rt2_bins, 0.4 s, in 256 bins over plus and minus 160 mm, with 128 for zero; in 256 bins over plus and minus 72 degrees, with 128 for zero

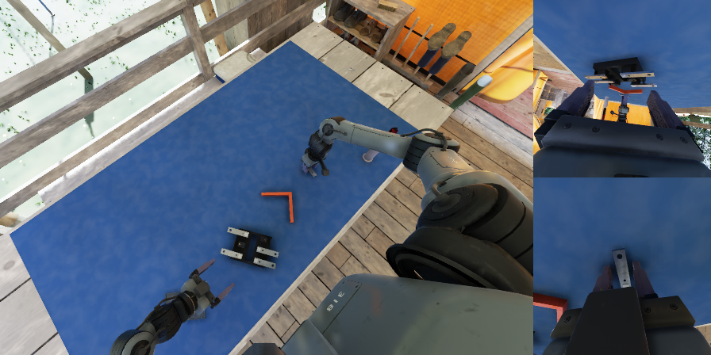R 353 -454 16, 0 0 -100, -22 -98 0, 38. L 274 109 110, 0 -74 -67, 100 0 0, 94. Base. Head -43 69. Camera 201 -38 904, 26 -25 -93, -69 -73 0

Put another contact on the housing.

0 128 128 125 128 128 128 232 128 128 128 128 128 128 1 128 128 128 128 128
